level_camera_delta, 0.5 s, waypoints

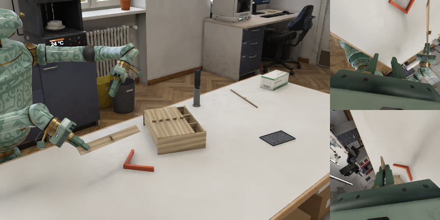R -295 649 1106, 80 60 -8, -54 77 34, 4. L -245 587 1490, -36 79 -49, 2 -52 -85, 37. Base. Camera 834, 0 41 91, 100 0 0

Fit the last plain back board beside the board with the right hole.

R519466614465442502496 L497523458491494519497 B500500500
